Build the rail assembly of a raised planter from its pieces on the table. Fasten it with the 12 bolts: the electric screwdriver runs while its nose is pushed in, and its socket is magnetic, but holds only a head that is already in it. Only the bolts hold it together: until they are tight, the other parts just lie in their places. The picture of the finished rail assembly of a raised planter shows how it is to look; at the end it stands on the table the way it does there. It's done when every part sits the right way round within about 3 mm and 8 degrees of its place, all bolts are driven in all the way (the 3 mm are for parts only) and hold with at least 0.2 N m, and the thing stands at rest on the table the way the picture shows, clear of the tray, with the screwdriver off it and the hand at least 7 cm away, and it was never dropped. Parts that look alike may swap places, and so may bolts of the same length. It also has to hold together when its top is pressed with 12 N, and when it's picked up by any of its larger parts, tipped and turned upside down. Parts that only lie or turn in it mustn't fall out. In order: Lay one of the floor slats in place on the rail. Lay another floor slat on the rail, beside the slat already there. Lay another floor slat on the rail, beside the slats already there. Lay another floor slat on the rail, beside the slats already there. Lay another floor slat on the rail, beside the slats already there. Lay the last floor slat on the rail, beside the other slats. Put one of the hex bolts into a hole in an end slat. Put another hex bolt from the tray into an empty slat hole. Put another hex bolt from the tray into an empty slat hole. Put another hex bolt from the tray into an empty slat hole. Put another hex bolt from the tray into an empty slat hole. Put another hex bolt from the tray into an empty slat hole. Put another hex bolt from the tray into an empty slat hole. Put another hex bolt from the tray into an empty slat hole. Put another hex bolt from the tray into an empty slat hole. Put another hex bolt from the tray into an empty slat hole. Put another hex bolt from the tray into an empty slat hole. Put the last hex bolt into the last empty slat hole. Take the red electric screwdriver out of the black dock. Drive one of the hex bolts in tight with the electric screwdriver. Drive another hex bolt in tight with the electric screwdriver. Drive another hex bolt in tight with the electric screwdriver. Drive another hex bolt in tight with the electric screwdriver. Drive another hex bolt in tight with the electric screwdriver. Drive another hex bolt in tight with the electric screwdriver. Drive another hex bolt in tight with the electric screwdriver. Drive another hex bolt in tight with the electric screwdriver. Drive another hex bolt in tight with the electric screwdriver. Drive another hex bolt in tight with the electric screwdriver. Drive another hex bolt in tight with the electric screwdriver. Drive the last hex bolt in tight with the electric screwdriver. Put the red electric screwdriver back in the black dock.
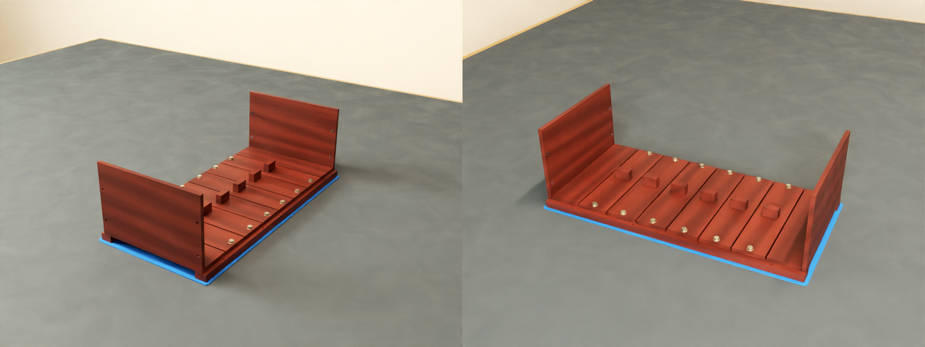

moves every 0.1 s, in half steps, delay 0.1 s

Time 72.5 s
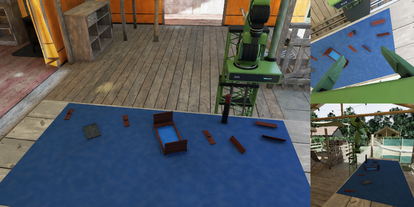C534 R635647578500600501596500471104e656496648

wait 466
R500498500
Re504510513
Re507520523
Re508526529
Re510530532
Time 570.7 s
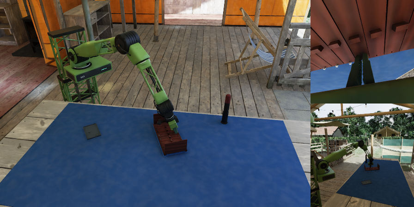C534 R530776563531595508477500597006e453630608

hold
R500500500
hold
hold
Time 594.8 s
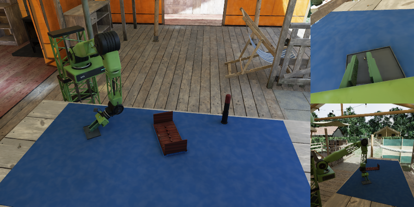C534 R377772566424550458452501588024e427624588

R498502502
hold
hold
hold
hold
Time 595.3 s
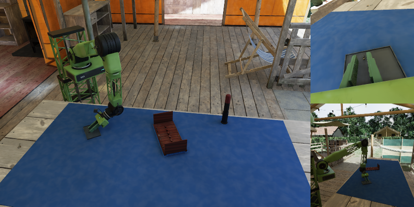C534 R376772567424549458452501588024e427625588

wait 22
R498502500500500500488
R492506497
R487510494500498500500
R487510494
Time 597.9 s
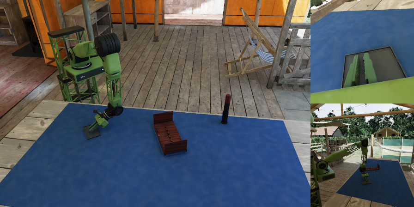C534 R375773566424549458452501588012e426626586

R491510495
R496512497
R498512500
R500508500
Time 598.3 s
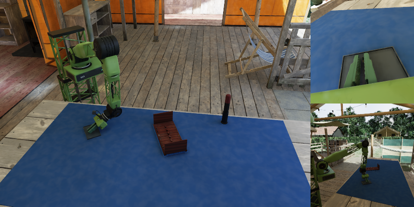C534 R374775565424549457451501587012e425629585

R500506500500500500488
R500504500
hold
hold
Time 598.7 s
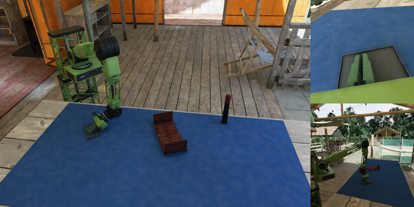C534 R374776565424549457451501587006e426629585

hold
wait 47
R500494500
R500480500
R498456500
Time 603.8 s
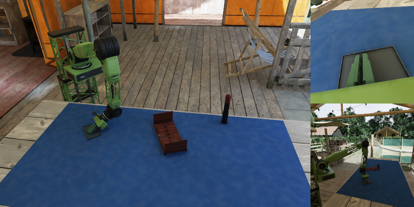C534 R374773566424549457451501587006e425627585

R498436498
R500420498
R504408499
R504404501
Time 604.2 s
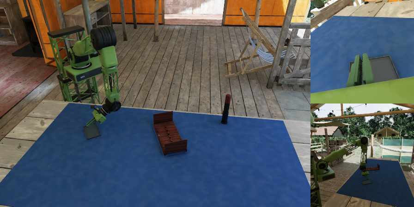C534 R374757565424550457451501587006e421610592

R500408502
R498430502
R498454502
R500480500
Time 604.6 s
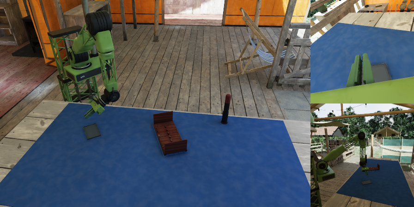C534 R374741566424549457451501587006e416595599

hold
hold
R500500500
hold
hold
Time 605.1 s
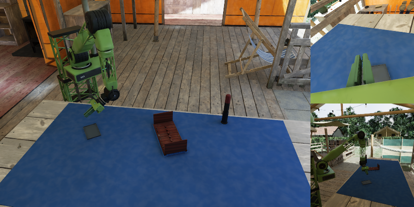C534 R374741566424549457451501587006e415594599

hold
B503502503
B510508509
B520515518
B529521526
B537527533
